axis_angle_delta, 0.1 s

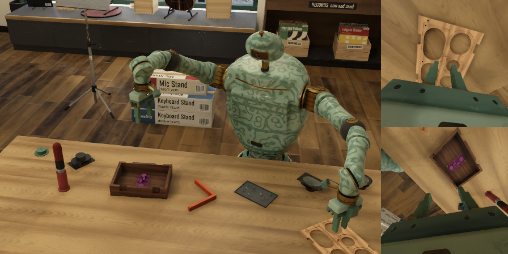R 658 -309 278, 0 0 -100, 100 -5 0, 64. L 657 496 73, 0 -1 -100, -84 55 0, 30. Base. Camera 1856 582 1089, -75 -43 -50, -50 87 1

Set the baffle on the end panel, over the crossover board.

left position: 0.0 0.1 -3.0; rotation: 0.96 0.27 0.00 0.7
